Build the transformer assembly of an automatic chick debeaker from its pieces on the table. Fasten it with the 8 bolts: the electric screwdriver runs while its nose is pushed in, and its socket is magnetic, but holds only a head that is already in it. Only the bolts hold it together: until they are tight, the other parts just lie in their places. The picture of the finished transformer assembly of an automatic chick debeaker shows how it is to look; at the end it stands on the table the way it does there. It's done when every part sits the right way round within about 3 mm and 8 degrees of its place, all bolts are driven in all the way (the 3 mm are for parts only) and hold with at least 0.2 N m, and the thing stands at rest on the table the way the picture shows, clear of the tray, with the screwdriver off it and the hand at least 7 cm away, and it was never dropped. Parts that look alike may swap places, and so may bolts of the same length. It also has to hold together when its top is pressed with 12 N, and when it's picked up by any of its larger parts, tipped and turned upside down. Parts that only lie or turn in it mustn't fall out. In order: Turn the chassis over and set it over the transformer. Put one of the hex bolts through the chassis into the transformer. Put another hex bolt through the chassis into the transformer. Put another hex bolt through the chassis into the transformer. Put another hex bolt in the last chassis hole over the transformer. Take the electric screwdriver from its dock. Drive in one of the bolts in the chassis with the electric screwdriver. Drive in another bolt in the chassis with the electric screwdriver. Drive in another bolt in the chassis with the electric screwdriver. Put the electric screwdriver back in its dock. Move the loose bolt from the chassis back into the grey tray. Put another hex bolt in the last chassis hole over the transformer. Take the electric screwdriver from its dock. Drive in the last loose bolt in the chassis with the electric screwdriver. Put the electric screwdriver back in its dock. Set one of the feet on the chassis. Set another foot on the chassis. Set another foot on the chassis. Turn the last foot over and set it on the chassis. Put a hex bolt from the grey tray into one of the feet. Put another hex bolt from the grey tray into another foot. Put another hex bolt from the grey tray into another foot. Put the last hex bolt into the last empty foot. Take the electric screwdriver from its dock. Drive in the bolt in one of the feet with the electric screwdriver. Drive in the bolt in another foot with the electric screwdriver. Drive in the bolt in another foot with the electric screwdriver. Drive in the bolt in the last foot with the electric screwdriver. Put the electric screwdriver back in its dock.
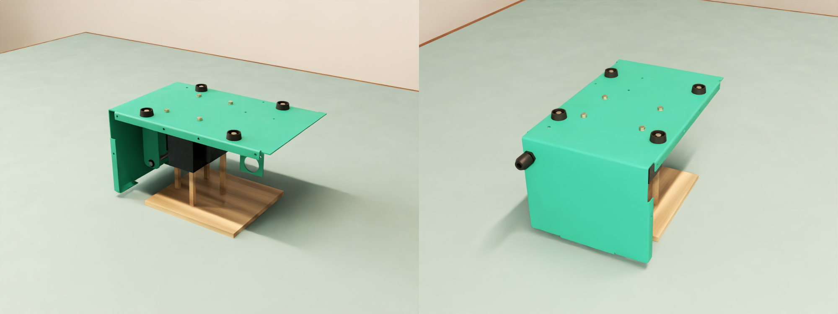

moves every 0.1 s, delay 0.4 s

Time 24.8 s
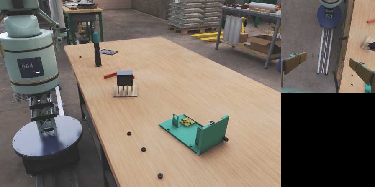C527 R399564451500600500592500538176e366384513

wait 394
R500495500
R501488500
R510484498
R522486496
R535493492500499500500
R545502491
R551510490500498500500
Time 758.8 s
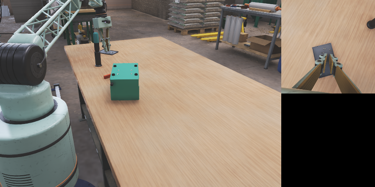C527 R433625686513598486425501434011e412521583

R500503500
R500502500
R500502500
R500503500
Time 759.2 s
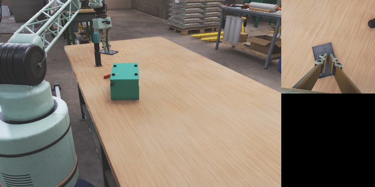C527 R433627686513598486425501434011e412522583

R500500500
hold
hold
hold
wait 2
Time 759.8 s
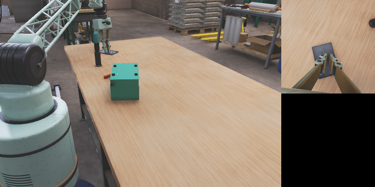C527 R433628686513598486425501434011e412522583

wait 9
R500500500500500500496
hold
hold
hold
hold
hold
hold
hold
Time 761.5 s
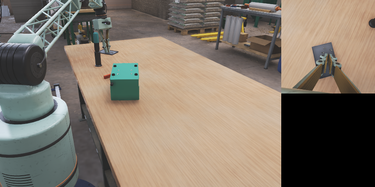C527 R433628686513598486425501434005e412522583

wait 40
R500498500
R500492499
R502484496
R507476488
R514473479500499500500
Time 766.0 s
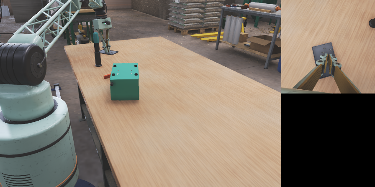C527 R433628686513598486425501434005e412522583

R520473468500498500500
R524476460500497501500
R526478456499496501500
R527480455499496500500
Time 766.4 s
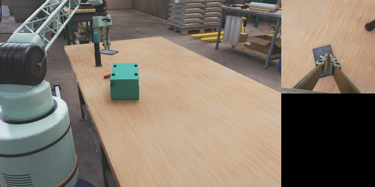C527 R435621683514598486425501434005e412515581

R527484455499496500500
R527484454499496500500
R527485454498496500500
R526486454498496500500
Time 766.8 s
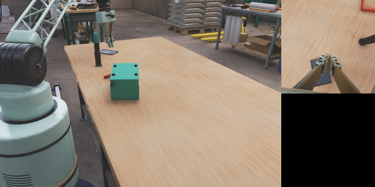C527 R445612667514598488429501430005e417489570

R525486453498496500500
R523486452496496499500
R520485451493496495500
R518486451490496490500
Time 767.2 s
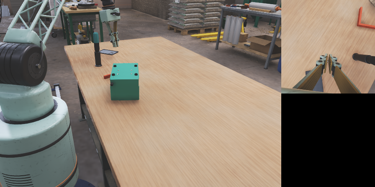C527 R458605645515598490434502425005e424465553

R515486452488496487500
R513487453487496485500
R510487453486497483500
R507486452486497482500
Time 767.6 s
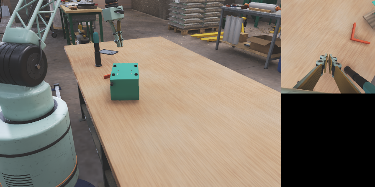C527 R466600627519597487438502422005e426455544

R504486453486497482500
R503486452486497482500
R501486452487496482500
R499486452487497482500
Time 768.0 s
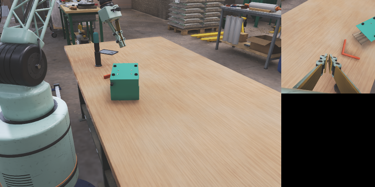C527 R471595607539589475443502418005e421448538

R496486452488497482500
R493487453488497482500
R492487452488497482500
R491488454488498482500
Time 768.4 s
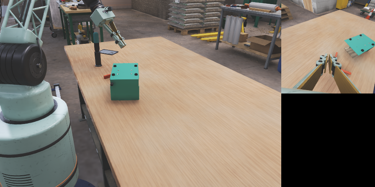C527 R472589586560572466449502414005e412443535

R491490453489498481500
R490492452490498481500
R490495452490498481500
R490500453490499482500
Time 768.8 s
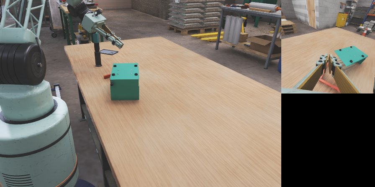C527 R470584566577551461454501411005e403442534

R491509455491499483500
R492516460493500485500
R493523472495501489500
R496525485497502494500
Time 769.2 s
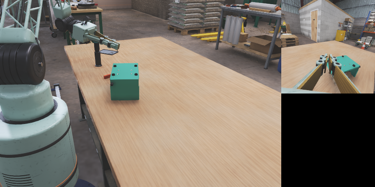C527 R466581545589525462460502408005e394447539

R498523494
R499517499
hold
R500503501
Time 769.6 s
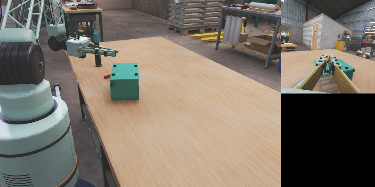C527 R463588531593505464464501407005e385463553

R500500500500501501500
hold
R500500501500500500500
hold
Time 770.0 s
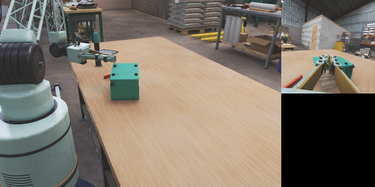C527 R463594530592503462462501408005e385472560

hold
hold
hold
hold
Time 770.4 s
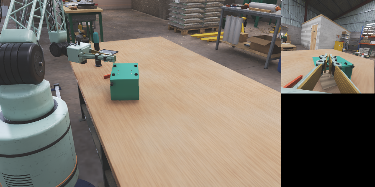C527 R463594530592504461461501408005e385472560

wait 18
R500502500
R500504500
R500506500
R500506500499501500500
R500506500
R500505500
hold
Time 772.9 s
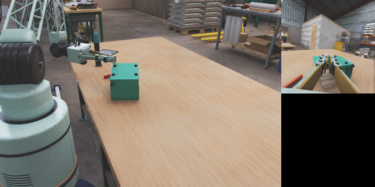C527 R463595530592504461461501408005e385474561

hold
hold
hold
hold
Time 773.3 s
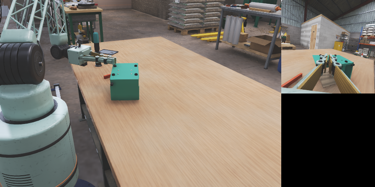C527 R463597530592503461461500408005e385476562

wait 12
R500500500501499500500
hold
hold
hold
hold
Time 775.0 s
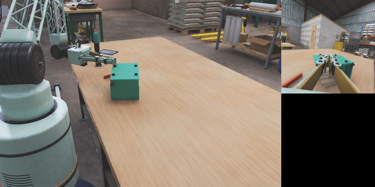C527 R463597530592504461461500408005e385475562

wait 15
R500501500
R500502500
R500503500
R500503500
hold
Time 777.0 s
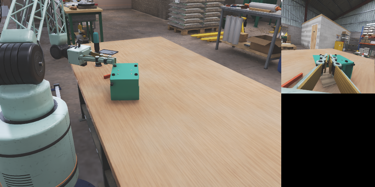C527 R463597530592504461461501408005e385475562

R500502500
hold
R500502500
hold
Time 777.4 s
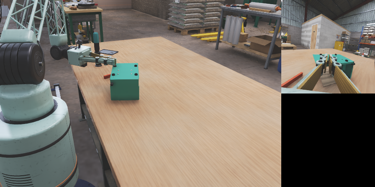C527 R463598530592504461461501408005e385477563

R500501500
R500500500
hold
hold
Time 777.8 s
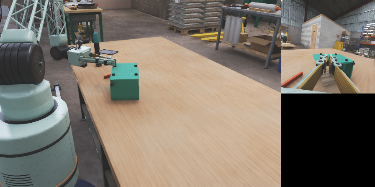C527 R463599530592504461461501408005e385477563

hold
hold
hold
hold
hold
